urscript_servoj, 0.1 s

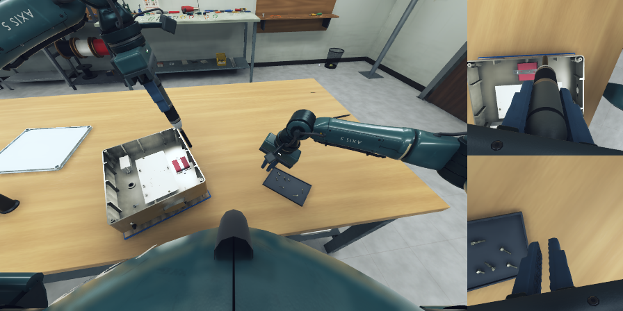R joints 74 41 -90 101 -103 66 -90, 473 -116 60, 12 26 -96, 47 83 28, 10. L joints 99 44 -78 94 -75 97 -21, 477 170 306, 2 -22 -98, -97 -25 3, 29. Torso joints 357. Base. Head 0 48. Camera 108 0 523, 67 0 -74, 0 -100 0
servoj([1.2897, 0.7213, -1.5628, 1.7653, -1.7892, 1.1500, -1.5772]) # right
rq_move(232) # right
servoj([1.7318, 0.7626, -1.3592, 1.6446, -1.3118, 1.6953, -0.3711]) # left
rq_move(187) # left
set_torso([0.357])
set_base([0.000, 0.000, 0.0000])
set_head([0.0004, 0.8386])

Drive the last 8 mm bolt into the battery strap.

servoj([1.3230, 0.7832, -1.6313, 1.8249, -1.8766, 1.1818, -1.8676]) # right
servoj([1.7731, 0.7352, -1.4270, 1.6706, -1.3445, 1.7440, -0.0599]) # left
rq_move(219) # left
